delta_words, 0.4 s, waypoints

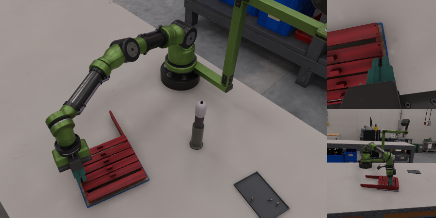R -254 845 513, 7 99 -12, -89 1 -46, 5. Camera 910, 0 73 68, 100 0 0

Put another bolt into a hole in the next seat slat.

R down 2 away 1 close 4
